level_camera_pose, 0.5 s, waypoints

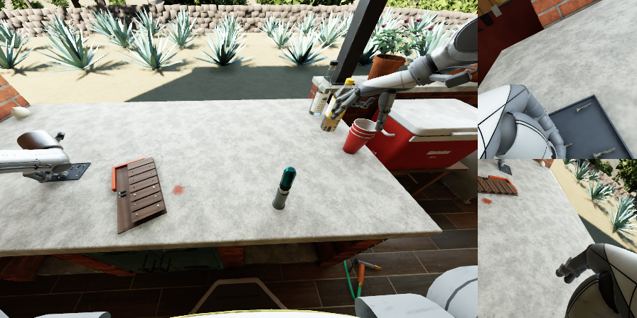R 357 268 420, 0 100 0, -79 0 61, 104, tips 9 -10 133, 26 112 135, 7 112 136, -11 43 71. L -764 541 418, -4 99 15, 97 0 22, 0, tips 19 -44 122, 20 -56 124, 7 -48 73, -11 -45 65. Base. Camera 549, 0 72 69, 100 0 0
R589567355500600500421500561104t500500500i500500500m500500500r500500500 L309635354496599515597500522000t500500500i500500500m500500500r500500500 B500500500

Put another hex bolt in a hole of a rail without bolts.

R589567355500600500421500561103t500500501r500501498 L310630354497599515597500522001t500496498i500502499r500500501
